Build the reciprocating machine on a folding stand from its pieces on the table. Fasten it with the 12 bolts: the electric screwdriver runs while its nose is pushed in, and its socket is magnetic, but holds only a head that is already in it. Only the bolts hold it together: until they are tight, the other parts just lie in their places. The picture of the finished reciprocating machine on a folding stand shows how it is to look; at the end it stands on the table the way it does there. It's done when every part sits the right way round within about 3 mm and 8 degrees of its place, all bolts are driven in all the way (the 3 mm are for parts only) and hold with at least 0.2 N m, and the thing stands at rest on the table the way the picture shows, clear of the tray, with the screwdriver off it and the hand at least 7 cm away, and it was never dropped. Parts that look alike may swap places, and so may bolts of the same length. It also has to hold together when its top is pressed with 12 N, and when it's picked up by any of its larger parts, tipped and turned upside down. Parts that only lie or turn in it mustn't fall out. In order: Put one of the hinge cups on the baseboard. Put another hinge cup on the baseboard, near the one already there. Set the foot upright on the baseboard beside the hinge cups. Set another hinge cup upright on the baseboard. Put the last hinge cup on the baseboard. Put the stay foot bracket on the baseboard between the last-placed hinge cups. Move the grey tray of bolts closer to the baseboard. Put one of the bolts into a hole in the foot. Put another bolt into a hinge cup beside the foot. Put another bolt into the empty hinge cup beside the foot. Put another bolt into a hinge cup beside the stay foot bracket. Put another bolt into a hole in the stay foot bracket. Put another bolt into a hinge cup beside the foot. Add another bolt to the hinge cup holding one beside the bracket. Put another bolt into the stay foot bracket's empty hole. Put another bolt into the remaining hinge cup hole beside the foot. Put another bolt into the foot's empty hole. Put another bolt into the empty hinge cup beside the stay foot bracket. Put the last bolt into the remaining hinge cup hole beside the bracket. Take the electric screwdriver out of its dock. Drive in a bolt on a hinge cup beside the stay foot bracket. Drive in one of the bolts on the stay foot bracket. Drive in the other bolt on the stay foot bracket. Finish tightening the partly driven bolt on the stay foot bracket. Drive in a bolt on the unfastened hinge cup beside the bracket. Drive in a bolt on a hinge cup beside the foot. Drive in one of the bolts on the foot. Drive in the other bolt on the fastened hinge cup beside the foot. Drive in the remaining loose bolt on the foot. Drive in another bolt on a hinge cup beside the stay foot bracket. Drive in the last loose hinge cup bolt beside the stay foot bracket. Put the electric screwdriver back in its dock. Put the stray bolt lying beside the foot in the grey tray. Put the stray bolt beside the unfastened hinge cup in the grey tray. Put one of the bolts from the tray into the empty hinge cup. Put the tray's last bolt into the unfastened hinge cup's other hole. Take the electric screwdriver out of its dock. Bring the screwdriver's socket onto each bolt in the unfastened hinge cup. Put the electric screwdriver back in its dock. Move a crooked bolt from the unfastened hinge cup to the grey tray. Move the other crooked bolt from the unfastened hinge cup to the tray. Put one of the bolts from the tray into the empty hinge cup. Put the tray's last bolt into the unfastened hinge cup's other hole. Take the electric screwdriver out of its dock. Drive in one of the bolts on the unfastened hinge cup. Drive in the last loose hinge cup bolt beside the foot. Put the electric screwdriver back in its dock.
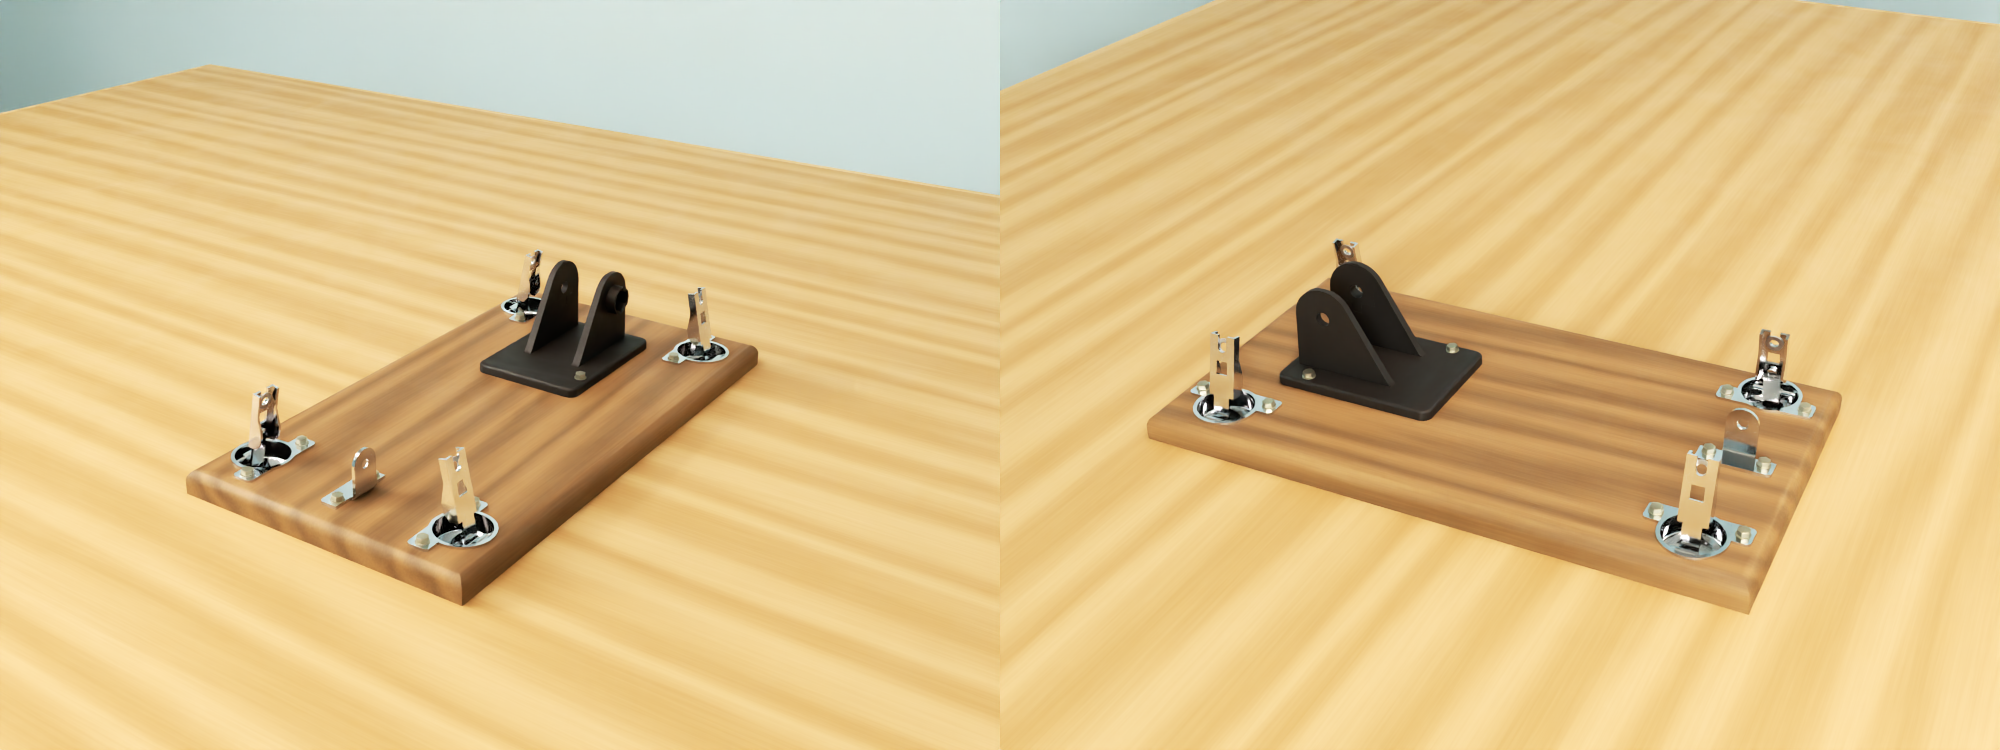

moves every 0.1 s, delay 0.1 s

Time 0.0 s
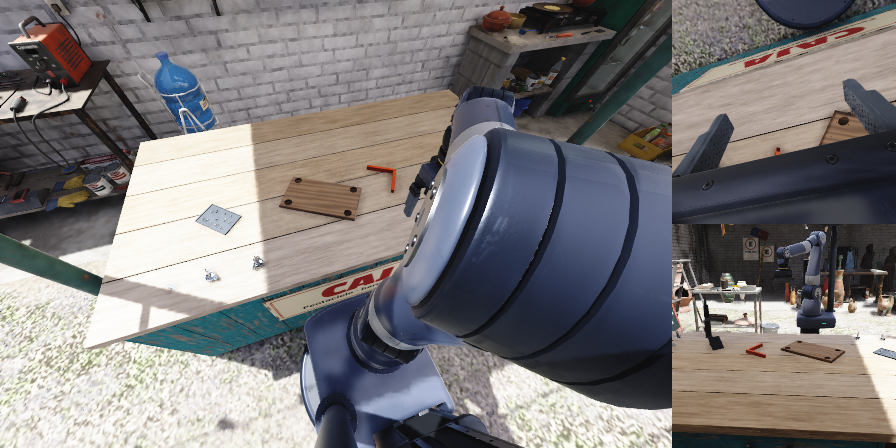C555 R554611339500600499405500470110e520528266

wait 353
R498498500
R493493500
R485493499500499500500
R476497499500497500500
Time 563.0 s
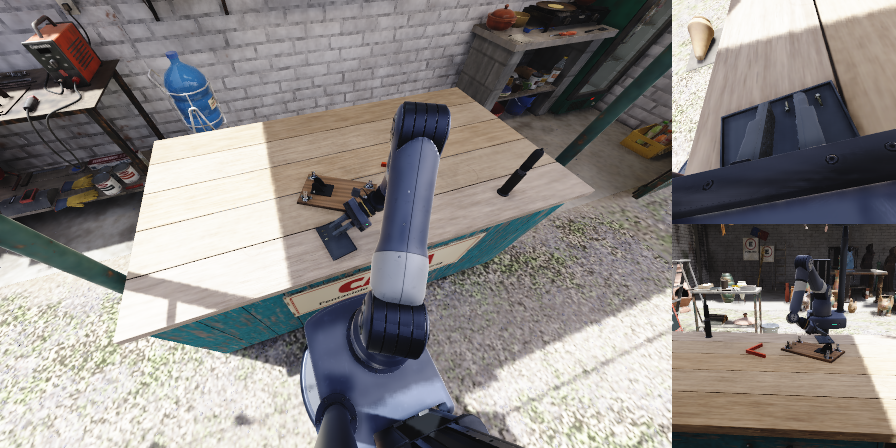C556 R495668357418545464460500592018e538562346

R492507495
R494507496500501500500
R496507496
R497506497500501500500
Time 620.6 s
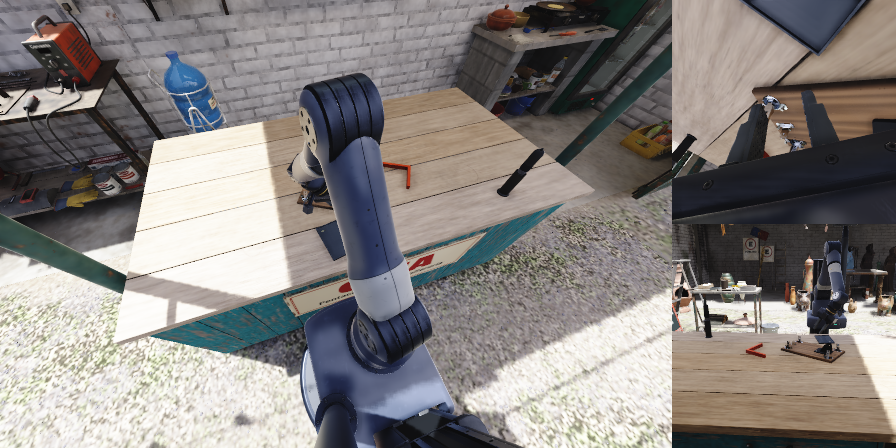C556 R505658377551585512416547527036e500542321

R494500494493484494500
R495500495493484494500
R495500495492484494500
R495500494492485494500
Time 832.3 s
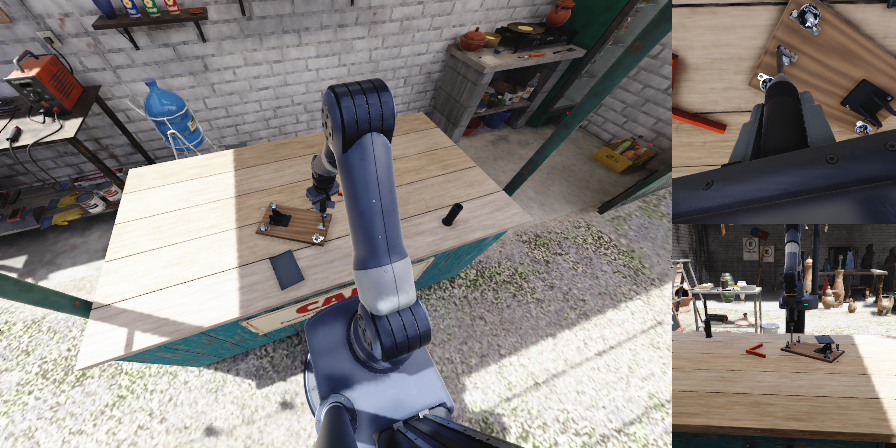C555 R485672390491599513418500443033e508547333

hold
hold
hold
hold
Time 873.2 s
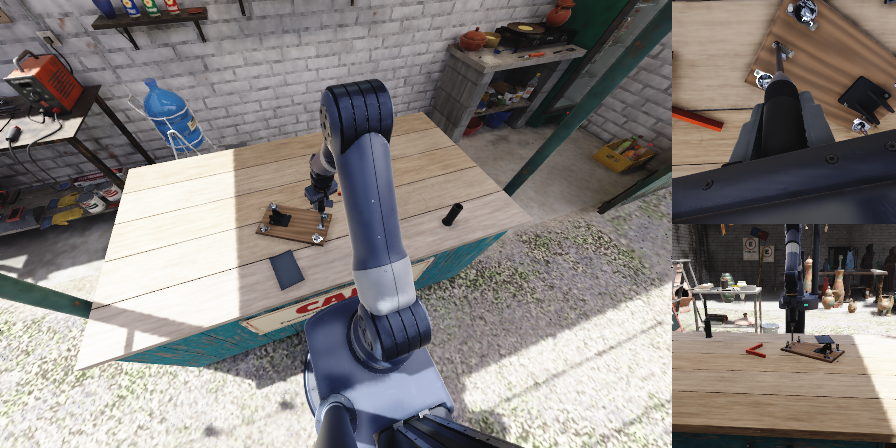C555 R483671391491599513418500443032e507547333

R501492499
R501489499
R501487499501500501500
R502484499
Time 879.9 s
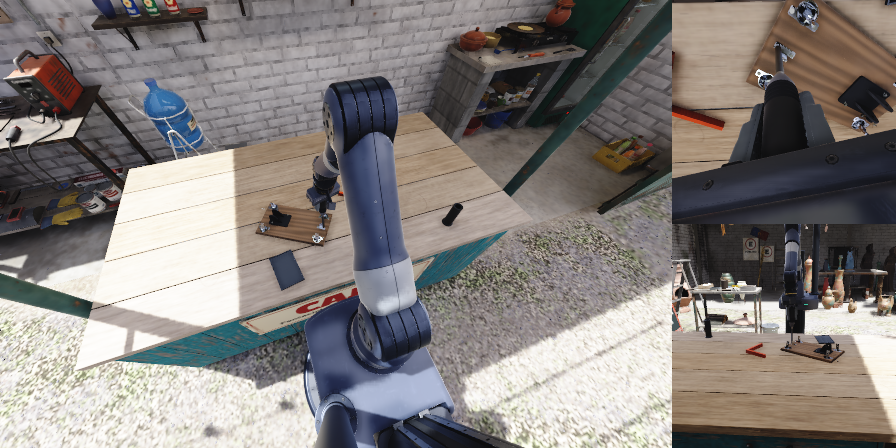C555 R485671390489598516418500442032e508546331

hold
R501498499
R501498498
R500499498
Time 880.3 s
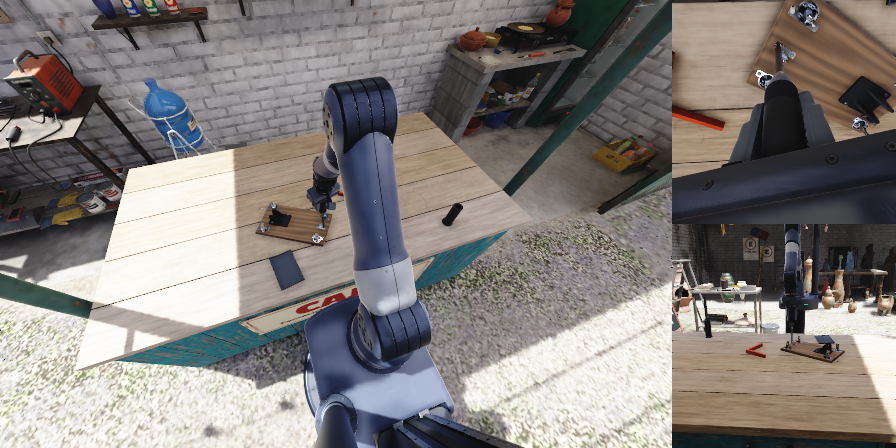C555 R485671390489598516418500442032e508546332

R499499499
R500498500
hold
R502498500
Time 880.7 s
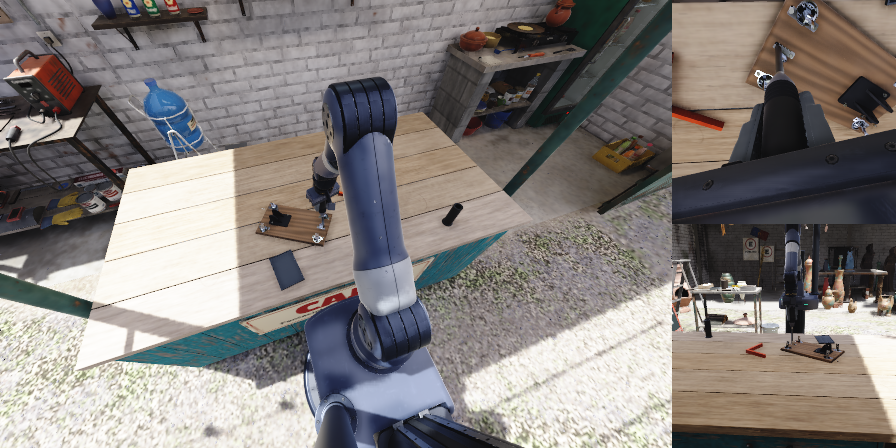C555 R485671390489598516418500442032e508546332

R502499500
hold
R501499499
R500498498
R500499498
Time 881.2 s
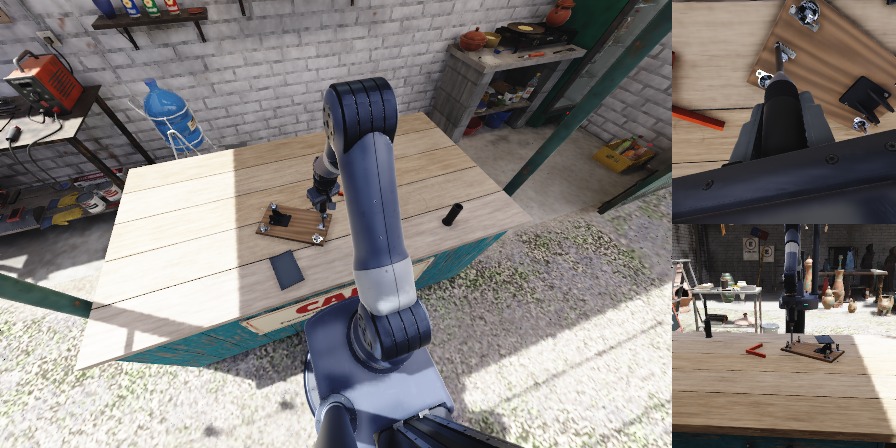C555 R485671390489598516418500442032e508546332

hold
R501500499
R501501500
R501502500
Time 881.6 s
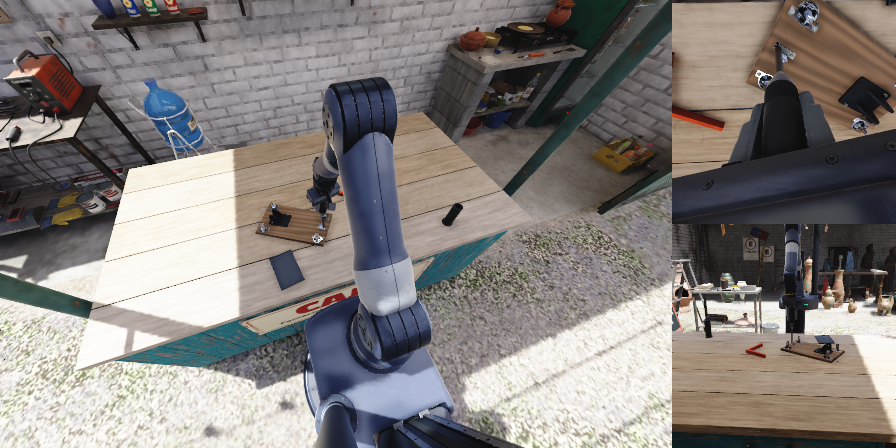C555 R485671390489598516418500442032e508546332

R501503499
R501504499501500500500
hold
R500503500
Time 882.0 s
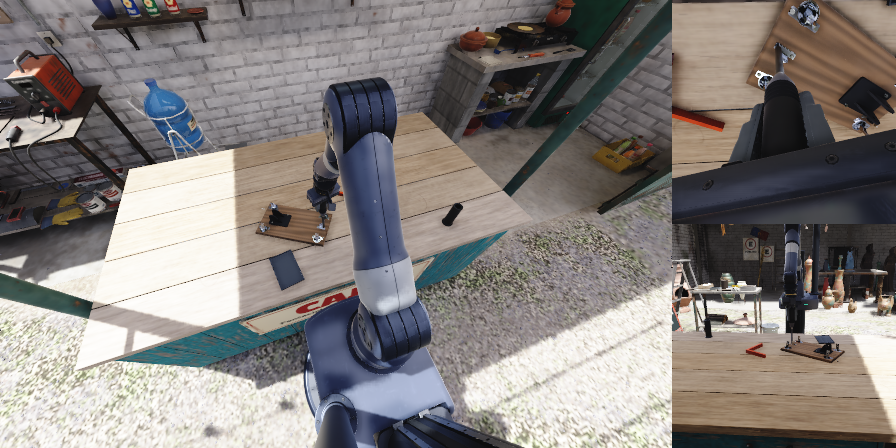C555 R485672390489598516418500442032e508547332

hold
hold
hold
hold
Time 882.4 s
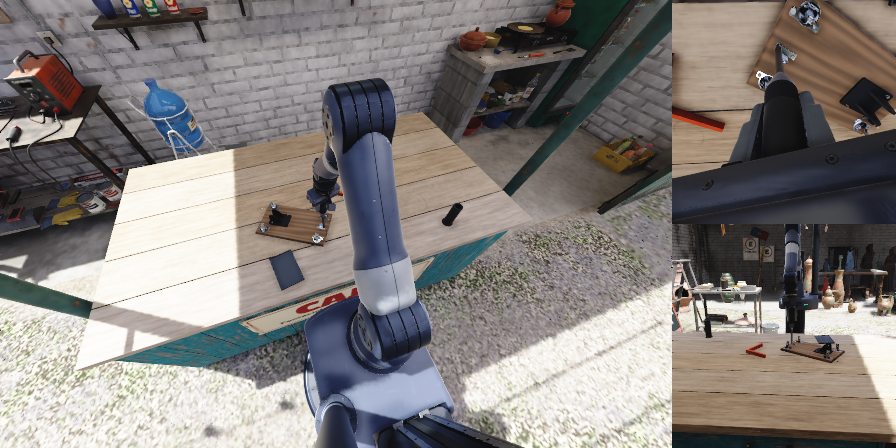C555 R485672390489598516418500442032e508547333

hold
hold
hold
hold
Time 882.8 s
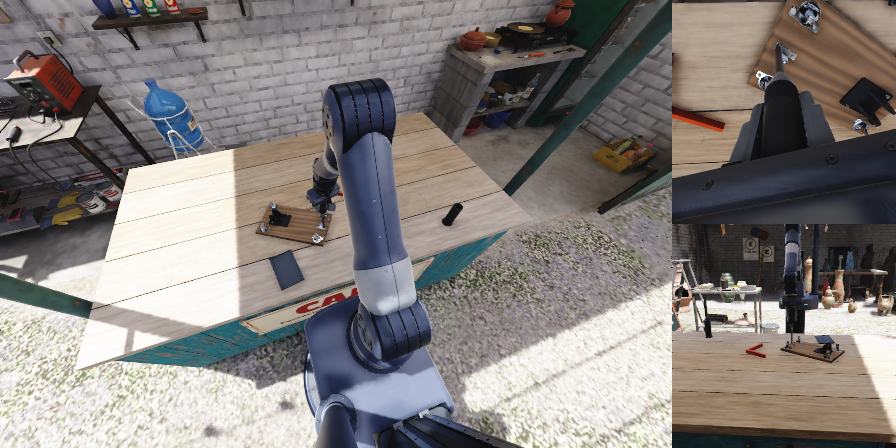C555 R485672390489598516418500442032e508547333

hold
hold
hold
hold
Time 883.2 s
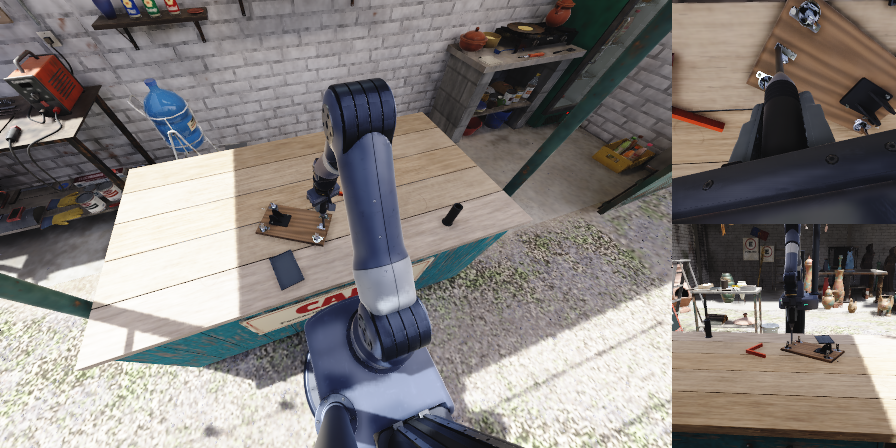C555 R485672390489598516418500442032e508547333

R500502500
R500503500
hold
R500503499
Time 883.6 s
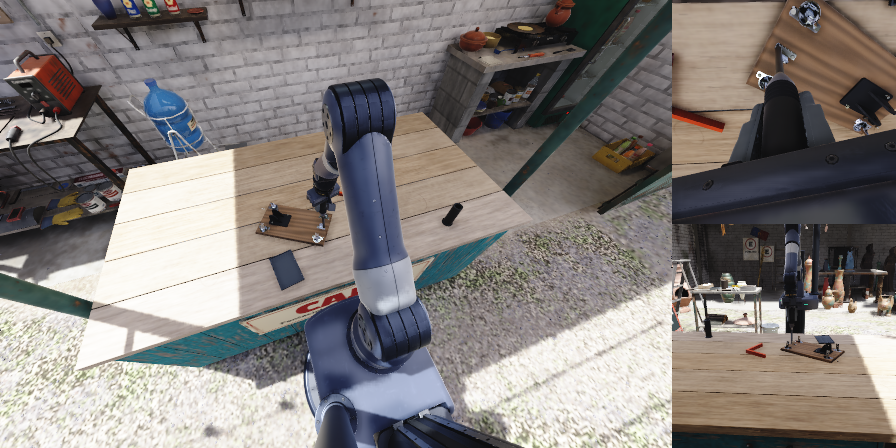C555 R485673390489598516418500442032e508547333

hold
R500504500
hold
hold
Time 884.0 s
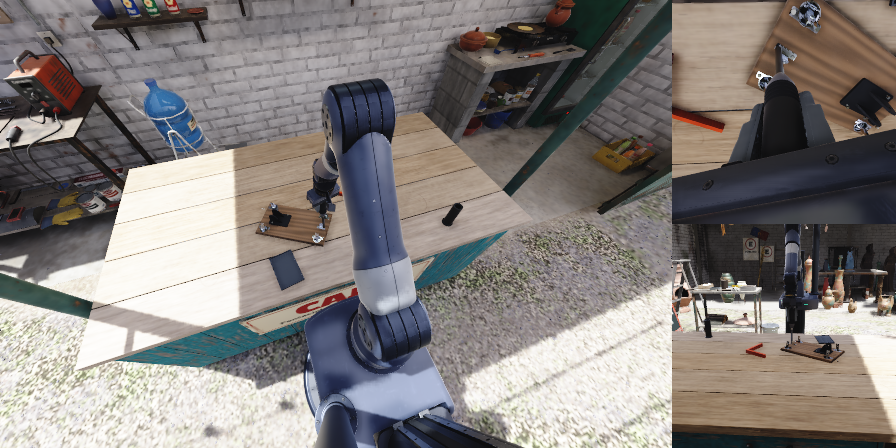C555 R485673390489598516418500442032e508547333

R500503499
hold
hold
hold
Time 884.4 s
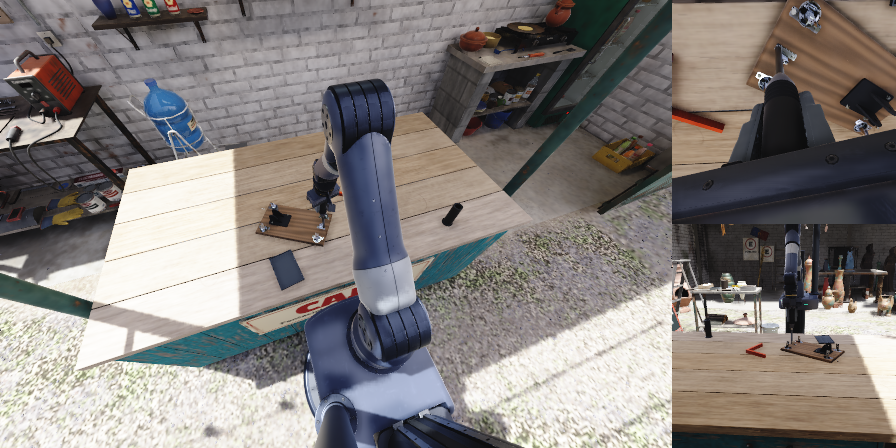C555 R485673390489598516418501442032e508547333

hold
hold
R501503500
hold
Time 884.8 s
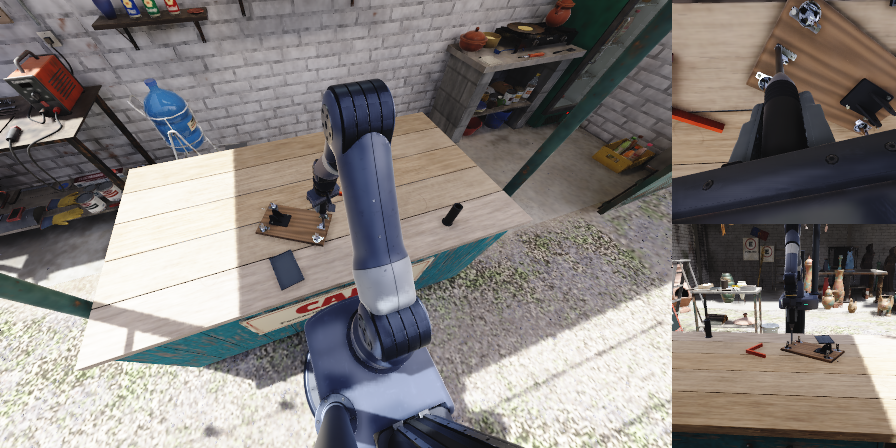C555 R485673390489598516418501442032e508547333

hold
hold
R500503499
hold
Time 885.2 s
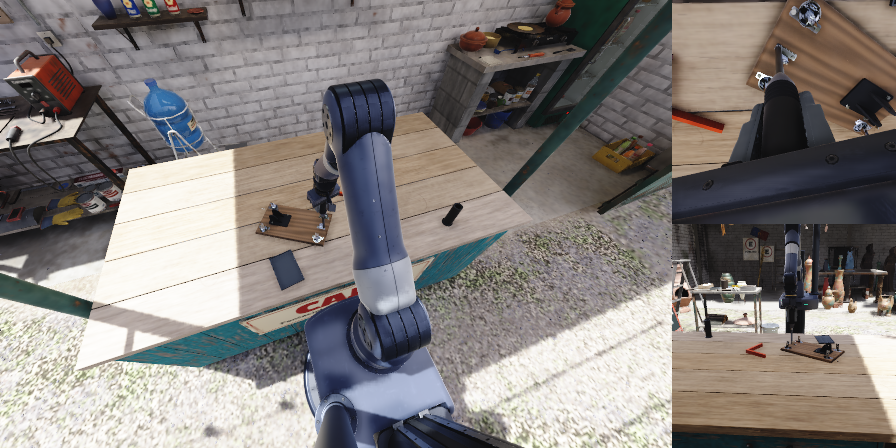C555 R485673390489598516418500442032e508548333

hold
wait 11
R500502499
R499499498502500500500
R497498495504500498500
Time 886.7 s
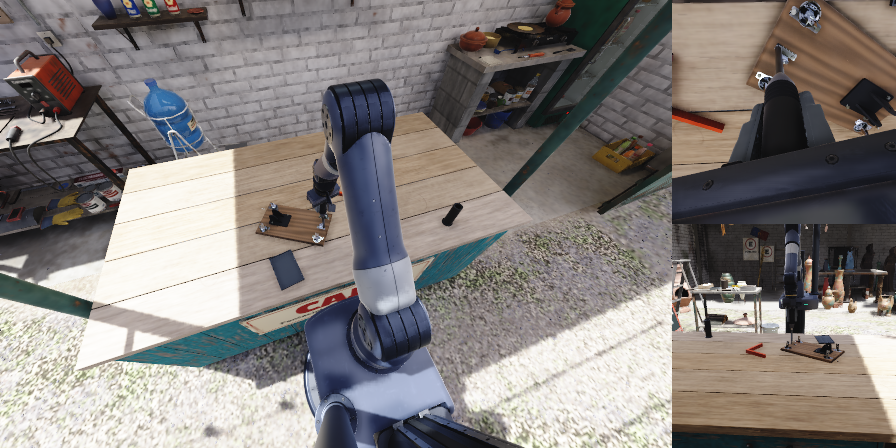C555 R485673390489598516418501442032e508547333

R494499493506500496500
R492501491507500494500
R491502489509500493500
R490502487510500492500
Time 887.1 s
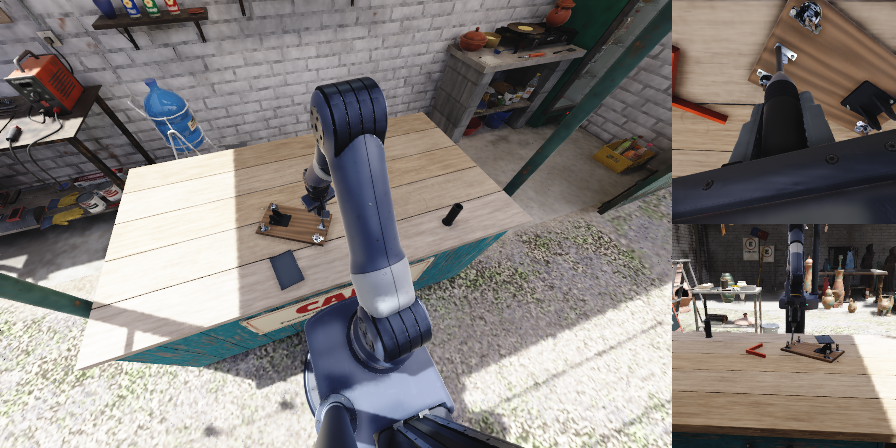C556 R485675381498597526419513443032e507548324

R490503486510500492500
R491504487508499492500
R492504488507499493500
R494503490505500495500
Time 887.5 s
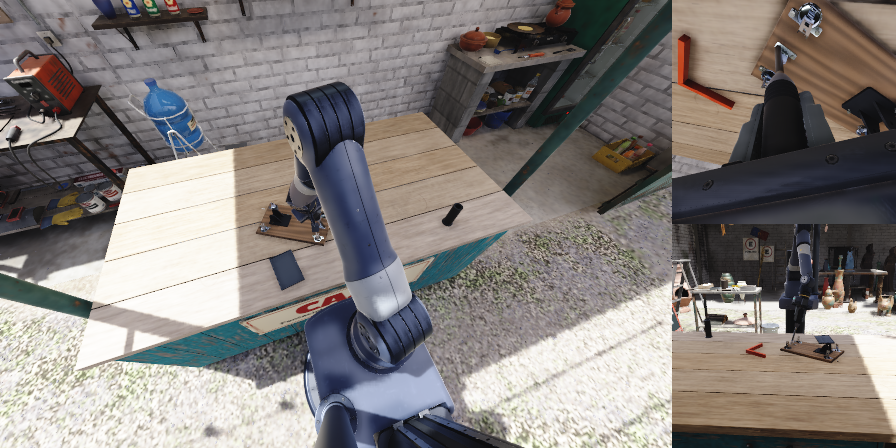C556 R481676376510591541422533446032e499548319

R496502492503500497500
R498501495502500498500
R499499497
R500497498
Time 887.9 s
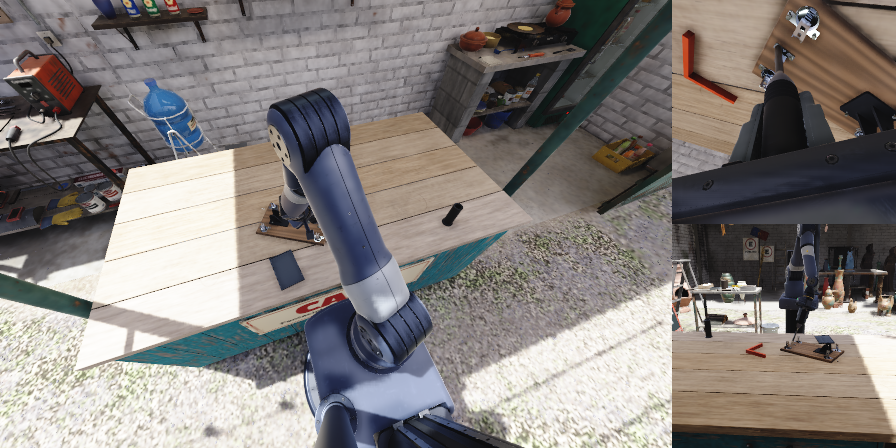C556 R479677374514587547424540448032e494549318

R500495498
R500493498
R500491499499500501500
R499487499499500502500
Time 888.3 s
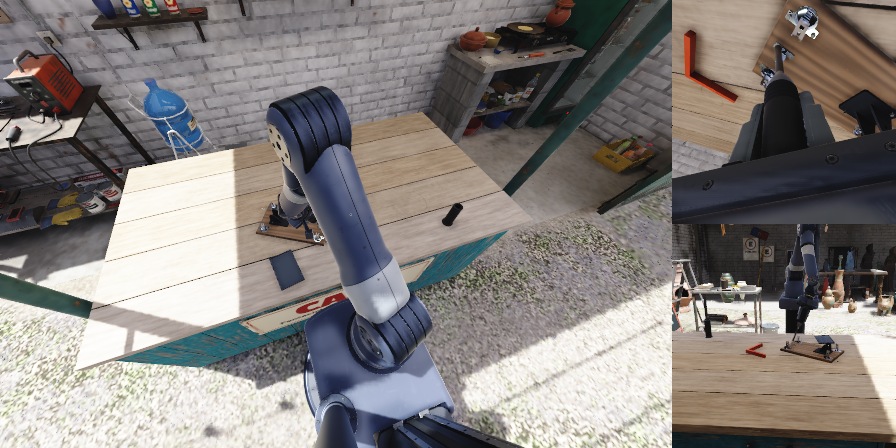C556 R479675373514588546424539448032e494548316

R499482498499500502500
R499481497498500502500
R499482499496500503500
R499483500495501504500
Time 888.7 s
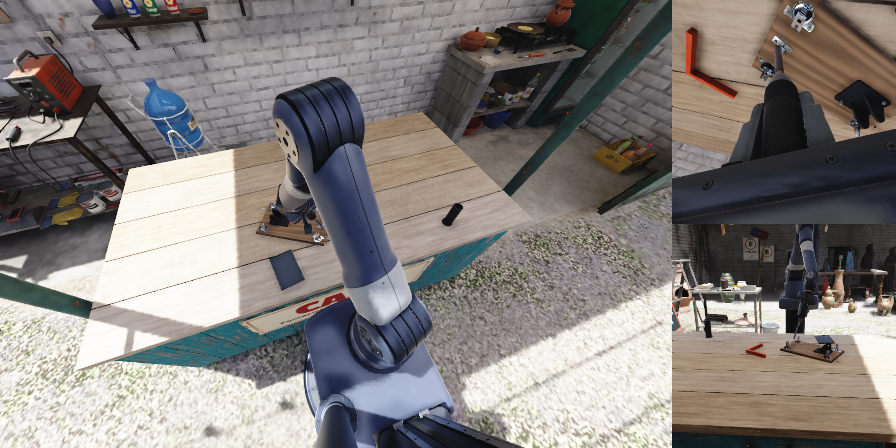C556 R478667372510590542423534446032e499543312

R500485500494501505500
R500486501493500506500
R501489502492500507500
R500490502491500507500
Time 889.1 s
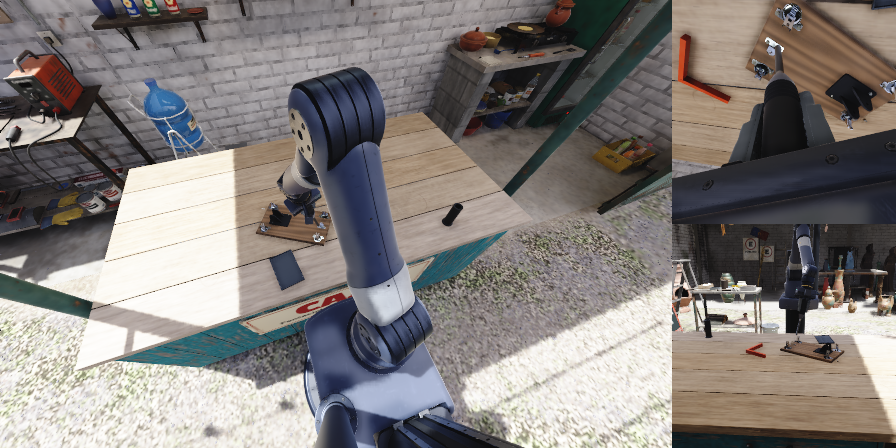C556 R477662373504594533420523444032e503540310

R500492502491500507500
R501496501492500507500
R501499501493500507500
R500502500495500505500
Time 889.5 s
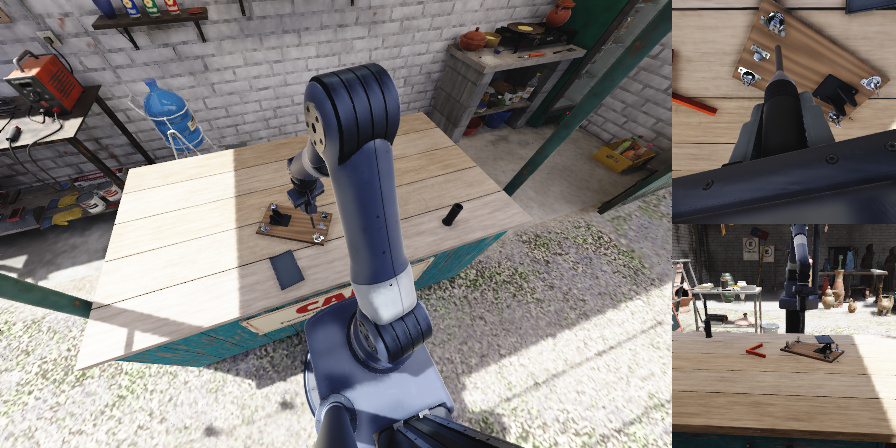C556 R477660373493598520418506442032e508539311

R499505499496500503500
R500505499
hold
R501499499
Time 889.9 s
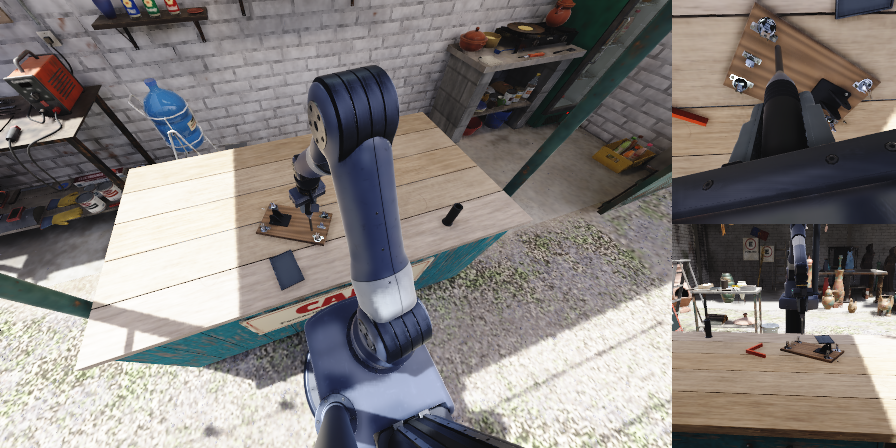C555 R473660379489598515418500443032e505539320

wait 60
R501499499
R502502500
R503506501
R503509501
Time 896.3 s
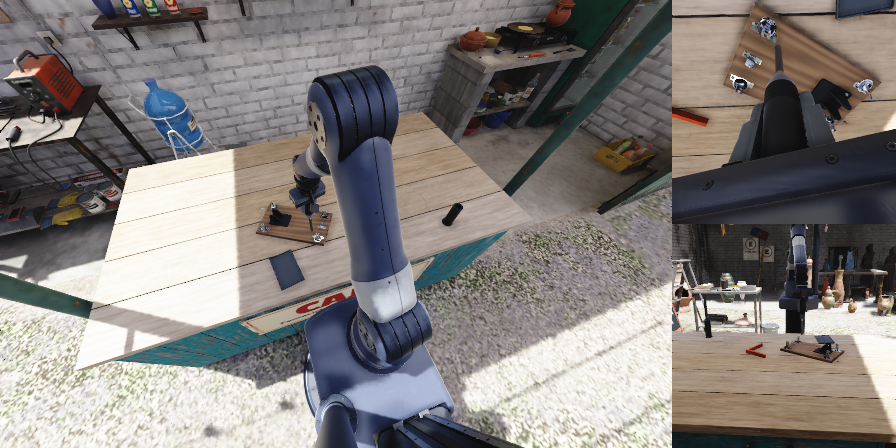C555 R473661379489598516418500443032e505539320

R502510500
R502510499
R501509499
R501507499
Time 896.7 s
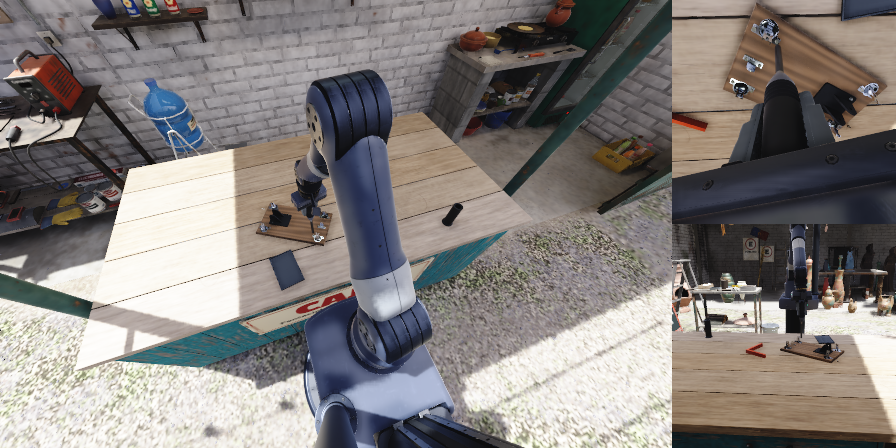C555 R474666380489598516418500443032e504541323

R501505499
R501504499
R501503499
R501501499
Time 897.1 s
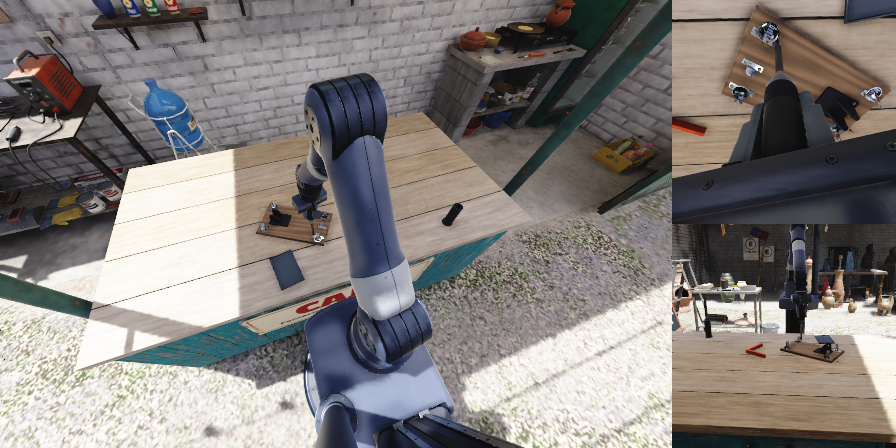C555 R474669380489598516418500443032e503543325

R501501499
R500501499
R500501499
R501500499
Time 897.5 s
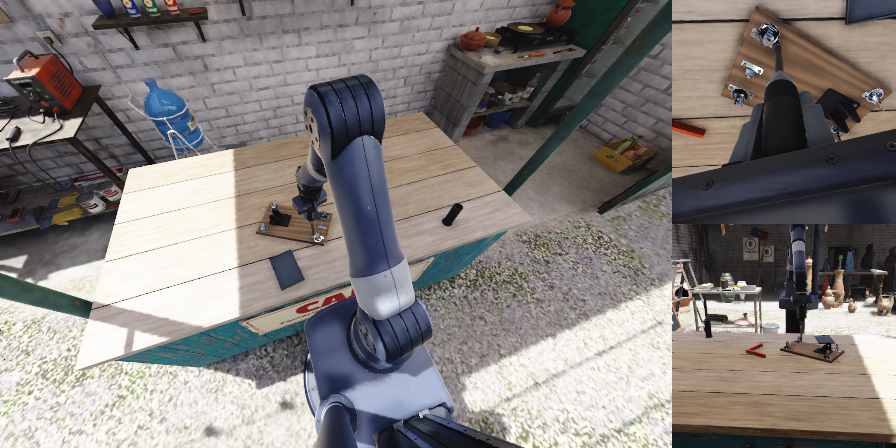C555 R474670380489598516418500443032e502544326

R502501499
R501501499
R501502499
R500503499
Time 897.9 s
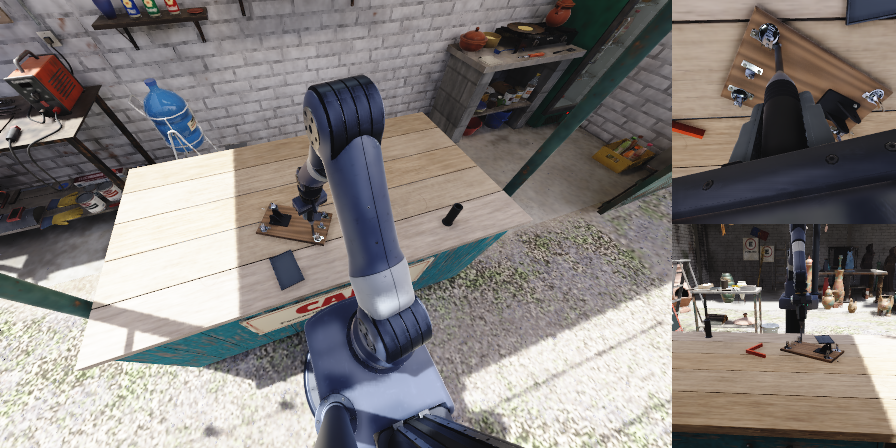C555 R474671380489598516418500443032e502544326

R500504499
hold
R501503499
hold
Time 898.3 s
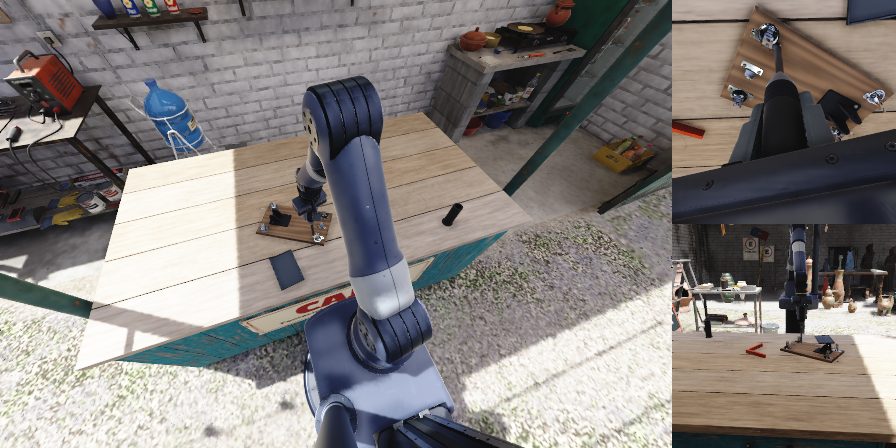C555 R474671380490598516418501443032e502544327

R501503498
hold
R500503499
hold
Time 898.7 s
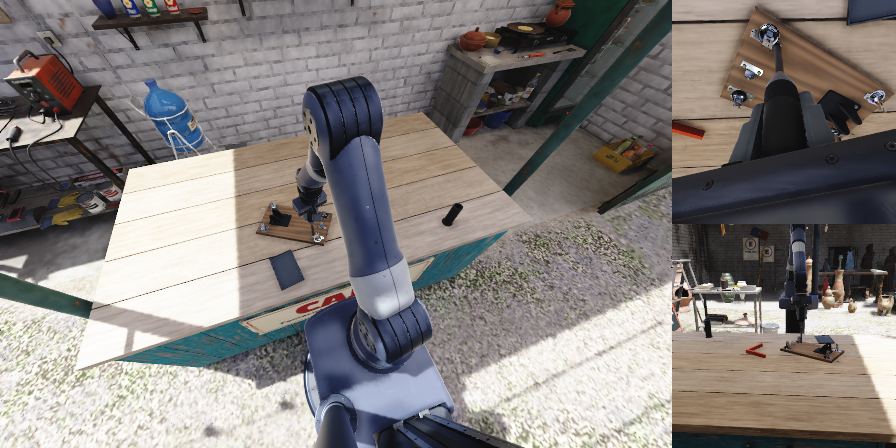C555 R474672380490598516418501443032e502544327

hold
hold
hold
hold
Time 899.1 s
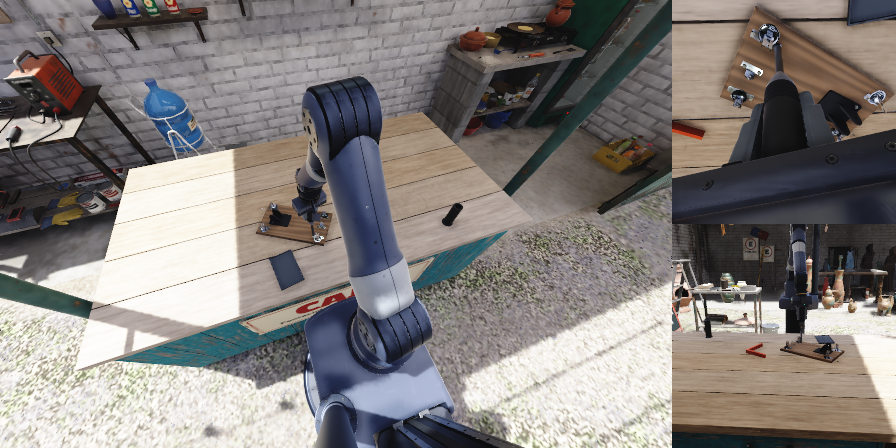C555 R474672380490598516418501443032e501545327

hold
hold
hold
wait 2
R500503499
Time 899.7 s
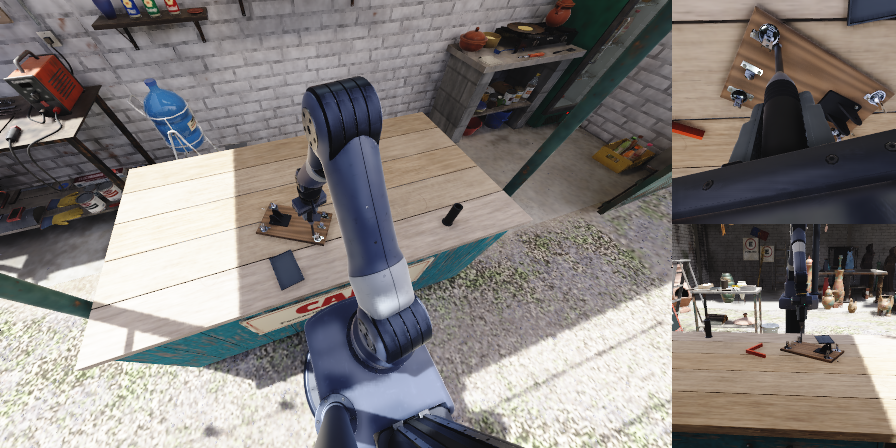C555 R474672380490598516418501443032e501545327

hold
R501503499
R501504499
hold
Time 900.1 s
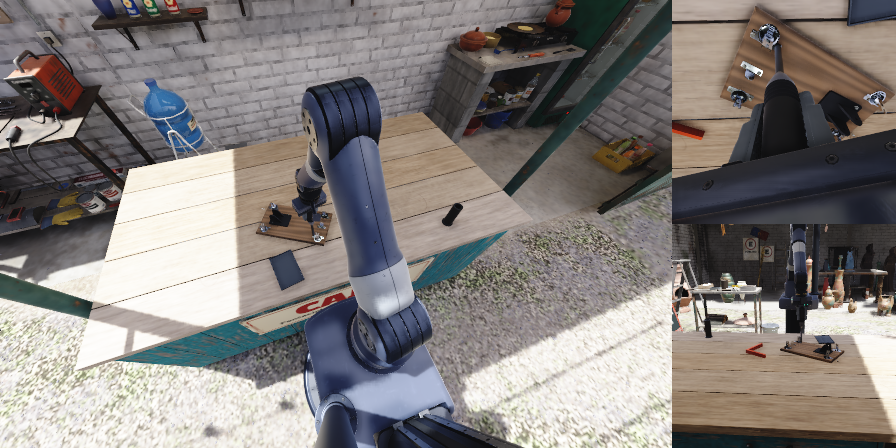C555 R474672380490598516418501442032e501545327

hold
R500503499
hold
hold
